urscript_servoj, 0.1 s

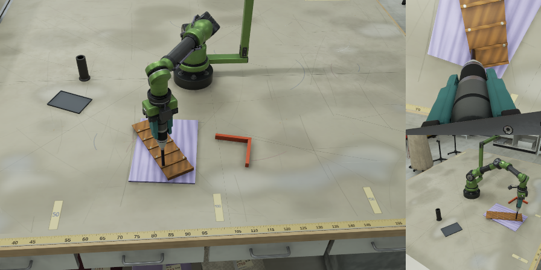R joints -10 53 -55 56 7 106 -92, 529 -131 182, 0 0 -100, -43 90 0, 36. Camera 1506 -97 1079, -73 7 -68, 8 100 2
servoj([-0.1719, 0.9252, -0.9595, 0.9695, 0.1238, 1.8538, -1.6078])
rq_move(156)

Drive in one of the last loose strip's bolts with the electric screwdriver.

servoj([-0.1741, 0.9265, -0.9585, 0.9767, 0.1296, 1.8423, -1.6043])
rq_move(255)
